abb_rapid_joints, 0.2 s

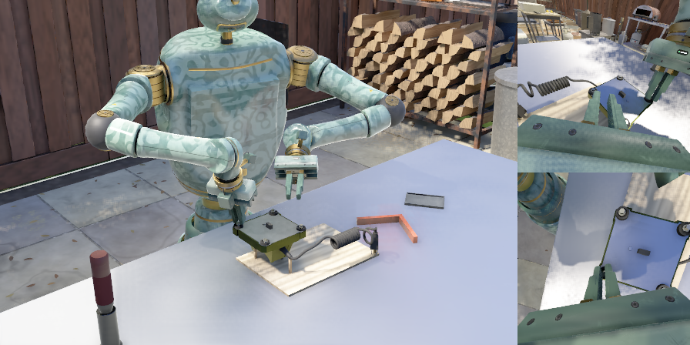R joints 98 38 -96 95 -101 93 -105, 484 -135 880, -23 26 -94, 75 66 0, 7. L joints 81 36 -101 131 16 -77 -75, 493 14 918, 79 -49 -36, -55 -83 -6, 15. Torso joints 255. Base. Camera 1804 -674 1623, -84 38 -40, 42 91 -2
T_ROB_R: MoveAbsJ [98.0,38.5,-95.6,95.5,-101.4,92.7,-105.2], vmax, fine, tool0;
T_ROB_R: g_MoveTo 7.0;
T_ROB_L: MoveAbsJ [81.5,36.1,-100.9,130.8,15.7,-77.4,-75.4], vmax, fine, tool0;
T_ROB_L: g_MoveTo 14.6;
Set_torso [254.7];
Set_base [0.0,0.0,0.0];

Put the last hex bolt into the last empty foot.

T_ROB_R: MoveAbsJ [98.0,38.3,-95.9,95.3,-101.5,92.9,-105.3], vmax, fine, tool0;
T_ROB_R: g_MoveTo 22.0;
T_ROB_L: MoveAbsJ [81.5,36.0,-100.9,130.8,15.8,-77.4,-75.5], vmax, fine, tool0;
Set_base [0.1,0.0,0.0];
